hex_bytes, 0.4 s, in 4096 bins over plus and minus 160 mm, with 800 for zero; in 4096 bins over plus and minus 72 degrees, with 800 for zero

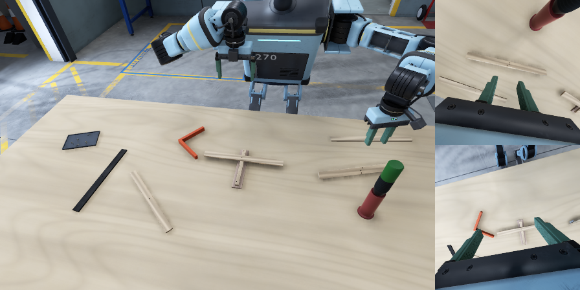R 32 487 845, 0 100 0, 97 0 -23, 110. L 467 605 593, 0 100 0, -100 0 -9, 41. Base. Camera 767, -5 70 71, 100 7 0

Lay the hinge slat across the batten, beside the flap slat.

8008008008008008000008037F484D80080089D9F9800800800
